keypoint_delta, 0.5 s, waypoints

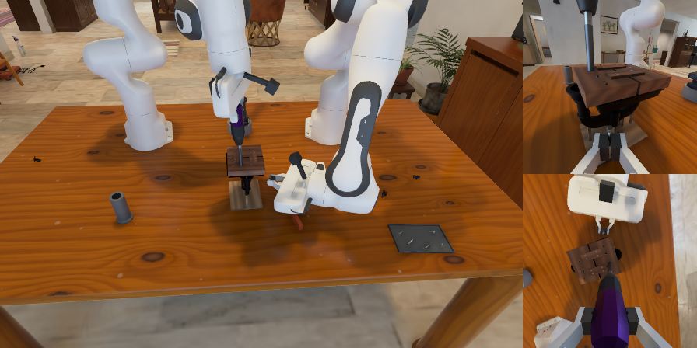R -56 357 682, 9 100 -2, -20 0 -98, 32. L 40 573 681, -94 6 35, 35 -3 94, 2. Camera 669, 1 63 78, 100 -1 0

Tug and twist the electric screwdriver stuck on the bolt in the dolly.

R501502499497499495501500512 L500500500498500496501500504
